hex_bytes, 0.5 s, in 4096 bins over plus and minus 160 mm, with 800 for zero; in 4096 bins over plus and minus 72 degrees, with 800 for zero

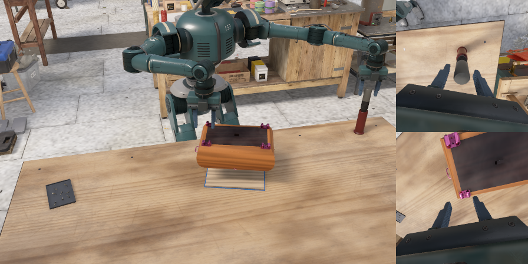R 5 722 1218, -1 100 0, 99 0 -13, 50. L 733 788 1572, 0 100 0, 99 0 -13, 54. Base. Camera 994, -1 53 85, 100 3 0

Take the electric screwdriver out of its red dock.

8008008008008008008AD8087F598E800800800818800800800
